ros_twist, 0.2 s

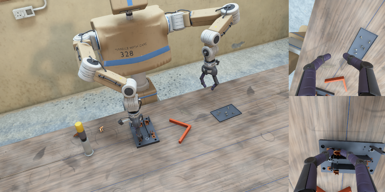R 424 -130 39, 1 0 -100, -100 2 -1, 15, tips 0 -16 146, 0 15 147. L 309 342 132, 0 0 -100, 87 50 0, 32, tips 0 24 146, 0 -24 147. Base. Camera 1373 -259 1025, -78 16 -61, 29 95 -12

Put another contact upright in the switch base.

right_twist: {linear: {x: 0.002, y: 0.001, z: -0.002}, angular: {x: 0.00, y: 0.00, z: 0.00}}
right_gripper: {position: 0.001}
right_thumb: {thumb_x: 0.000, thumb_y: 0.000, thumb_z: 0.000}
right_index: {index_x: 0.000, index_y: 0.000, index_z: 0.000}
left_twist: {linear: {x: 0.000, y: 0.000, z: 0.000}, angular: {x: 0.00, y: 0.00, z: 0.00}}
left_gripper: {position: 0.032}
left_thumb: {thumb_x: 0.000, thumb_y: 0.000, thumb_z: 0.000}
left_index: {index_x: 0.000, index_y: 0.000, index_z: 0.000}
cmd_vel: {linear: {x: 0.000, y: 0.000}, angular: {z: 0.00}}
